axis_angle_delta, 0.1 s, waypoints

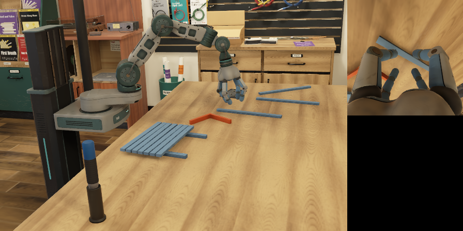R 679 198 829, 20 -4 -98, 93 -30 20, 58, tips 0 -38 158, 39 0 157, 0 39 158, -39 0 158. Base. Camera 994 -1667 1400, -30 90 -32, 95 30 -5

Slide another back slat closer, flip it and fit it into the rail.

position: 0.6 -0.1 -0.1; rotation: -0.12 0.23 0.97 17.1; gripper: 5.9; thumb: 0.0 0.0 0.0; index: 0.0 0.0 0.0; middle: 0.0 0.0 0.0; ring: 0.0 0.0 0.0
base: 0.0 0.0 0.0
